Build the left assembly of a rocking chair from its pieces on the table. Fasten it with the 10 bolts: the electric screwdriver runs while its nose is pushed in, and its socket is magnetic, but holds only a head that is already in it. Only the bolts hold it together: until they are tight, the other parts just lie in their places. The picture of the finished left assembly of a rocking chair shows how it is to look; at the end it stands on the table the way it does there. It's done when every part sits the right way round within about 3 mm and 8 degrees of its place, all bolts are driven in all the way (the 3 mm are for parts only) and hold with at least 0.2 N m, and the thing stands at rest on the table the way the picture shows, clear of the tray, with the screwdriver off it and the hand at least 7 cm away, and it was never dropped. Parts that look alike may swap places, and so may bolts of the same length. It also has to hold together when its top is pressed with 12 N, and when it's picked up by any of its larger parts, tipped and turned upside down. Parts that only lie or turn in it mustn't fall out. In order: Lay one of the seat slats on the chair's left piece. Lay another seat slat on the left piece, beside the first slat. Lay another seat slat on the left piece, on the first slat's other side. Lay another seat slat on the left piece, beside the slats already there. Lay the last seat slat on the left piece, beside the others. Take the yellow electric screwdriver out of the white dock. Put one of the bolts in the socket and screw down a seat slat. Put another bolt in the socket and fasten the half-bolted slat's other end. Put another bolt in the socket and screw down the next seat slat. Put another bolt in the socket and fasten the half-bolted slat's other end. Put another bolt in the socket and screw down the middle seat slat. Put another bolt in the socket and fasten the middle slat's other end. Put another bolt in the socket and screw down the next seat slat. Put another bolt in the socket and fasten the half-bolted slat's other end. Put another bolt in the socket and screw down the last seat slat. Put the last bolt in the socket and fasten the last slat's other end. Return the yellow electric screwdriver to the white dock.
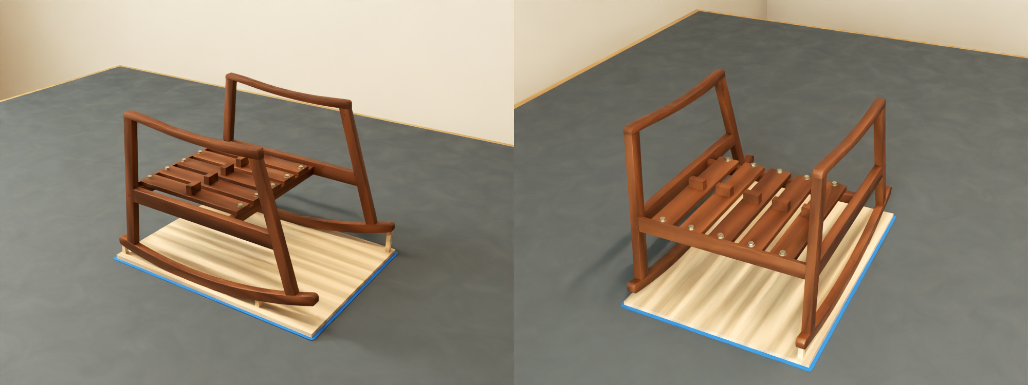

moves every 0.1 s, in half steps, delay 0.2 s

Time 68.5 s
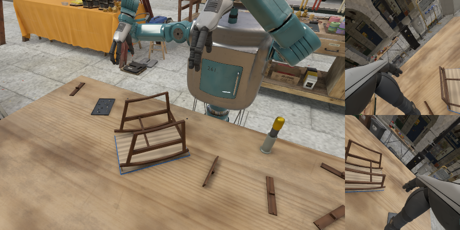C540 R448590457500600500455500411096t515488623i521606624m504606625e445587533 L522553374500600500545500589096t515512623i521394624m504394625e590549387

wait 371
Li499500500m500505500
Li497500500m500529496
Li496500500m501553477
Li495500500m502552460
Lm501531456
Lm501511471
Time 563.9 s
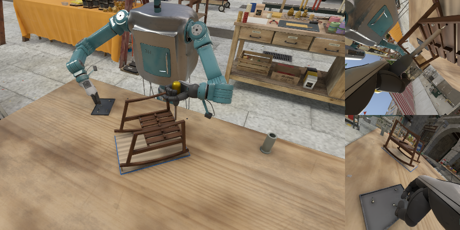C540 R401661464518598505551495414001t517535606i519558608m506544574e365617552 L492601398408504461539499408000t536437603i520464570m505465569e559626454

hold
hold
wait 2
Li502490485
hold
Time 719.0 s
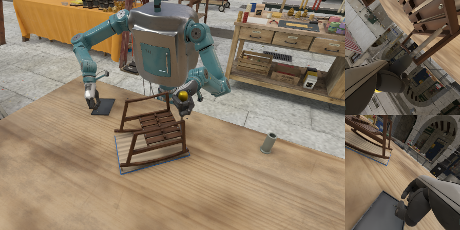C540 R402661452517598489494490401001t518535607i519558608m506543574e362609547 L516602375525502403597502525000t535437603i520464569m505465568e567638472

Lm500488491
L500502500
L500502500
L500502500m500489490
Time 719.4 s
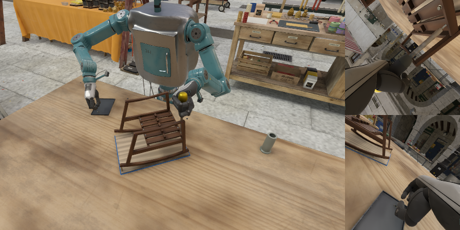C540 R402661452517598489494490401001t518535607i519558608m506543574e362609547 L516603375525502403597502525000t535437603i520464569m505464569e567638472

L500502500
L500502500
L500504500
hold
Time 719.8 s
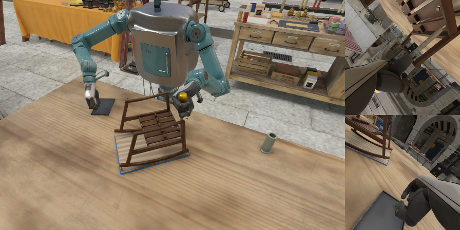C540 R402661452517598489494490401001t518535607i519558608m506543574e362609547 L516603375525502403597502525000t535437603i520464569m505464569e567638472

L499502502
L499502502
L500504500
hold
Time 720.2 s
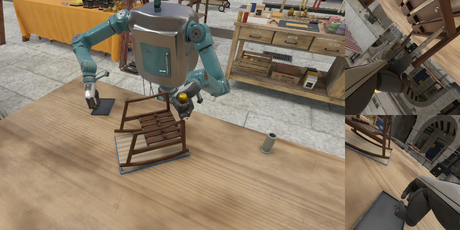C540 R402661452517598489494490401001t518535607i519558608m506543574e362609547 L516604375525502403597502525000t535437603i520464569m505464569e567639473

L500502500
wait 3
Li503490486m501489489
hold
hold
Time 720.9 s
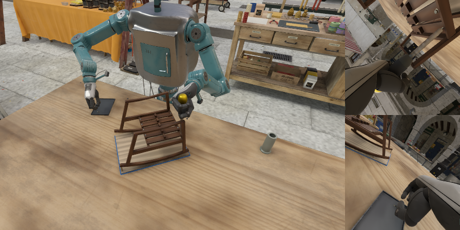C540 R402661452517598489494490401001t518535607i519558608m506543574e362609547 L516604375525502403597502525000t535437603i520464569m505464568e567639473

Li502490486
hold
Lm500489490
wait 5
L500502500
L500504500
L500506500i501490486
L500508500m500489490
hold
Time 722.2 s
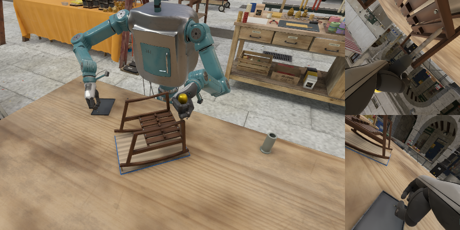C540 R402661452517598489494490401001t518535607i519558608m506543574e362609547 L516605375525503403597502525000t535437603i520464569m506465568e567639473

hold
L500506500m500489490
Li502490486
hold
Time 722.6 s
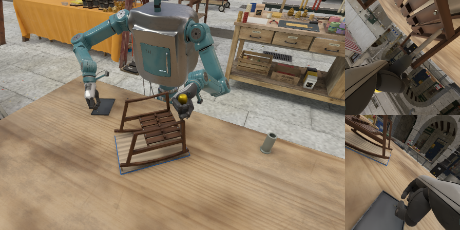C540 R402661452517598489494490401001t518535607i519558608m506543574e362609547 L516605375525503403597502525000t535437603i519464569m505464568e567639473

L501508498
hold
hold
hold
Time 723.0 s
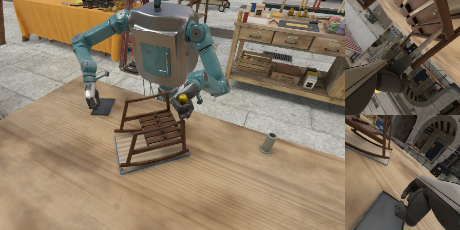C540 R402661452517598489494490401001t518535607i519558608m506543574e362609547 L516605375525503403597503525000t535437603i520464569m505464568e567639473

hold
hold
Le529482496
R501502498
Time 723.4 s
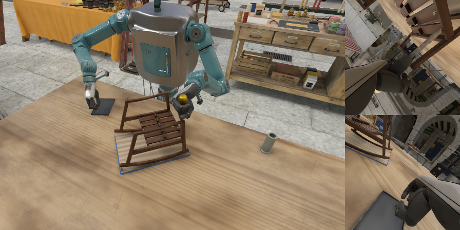C540 R402661452517598489494490401001t518535607i519558608m506543574e362609547 L516605375525503403597503525000t535437603i520464569m505465568e567639473

R501506498 L500506500
R499510497
R498512499 L498508499
R498512499
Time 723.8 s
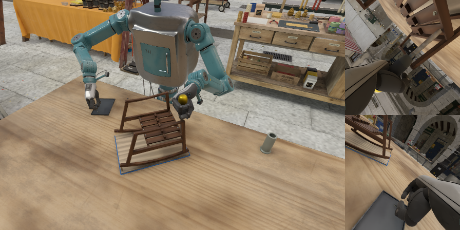C540 R402662452517598489494490401001t518535607i519558608m506543574e363609546 L516605375525503403597503525000t535437603i520464569m505464568e571636472

R500510500
R500510500
R500510500 L500508500
R500512500
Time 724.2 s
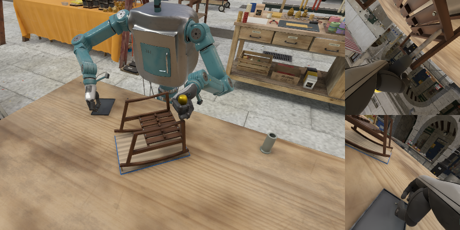C540 R402664452517598489494490401001t518535607i519558608m506543574e363610547 L516606375525503403597502525000t535437603i520464569m505464568e570637473

R500512500 Li503490486
R501512498
R501510498
R501510498 L498508499i502490486
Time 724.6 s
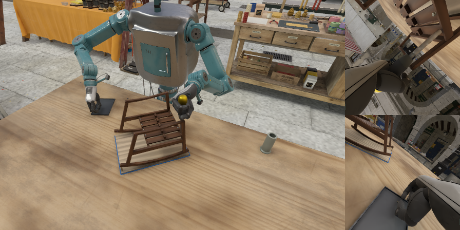C540 R402666452517598489494490401001t518535607i519558608m506543574e363611547 L516606375525503403597502525000t535437603i520464569m505465568e571637473

R500510500
R500508500
R500506500
R501506498 L500508500
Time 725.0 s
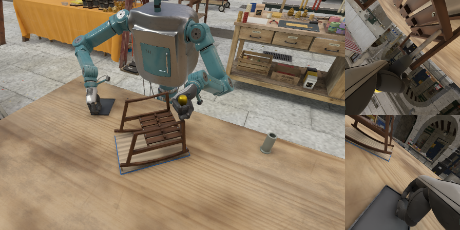C540 R402668452517598489494490401001t518535607i519558608m506543574e364612547 L516606375525503403597502525000t535437603i520464569m505465568e570637473

R500506500
R500508500
R500500500
hold
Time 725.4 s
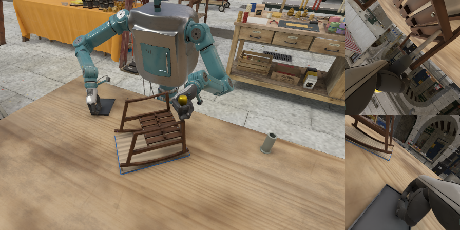C540 R402669452517598489494490401000t518536606i519558608m506543574e364612547 L516606375525503403597502525000t535437603i520464569m505465568e570637473

hold
hold
hold
Lm501488491
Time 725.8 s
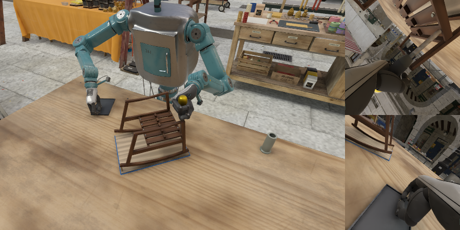C540 R402669452517598489494490401000t518535606i519558608m506543574e364612547 L516606375525503403597502525000t535437603i520464569m505465568e570637473

hold
R501504498
L498508499
R500506500t500502499i500498499m500500499
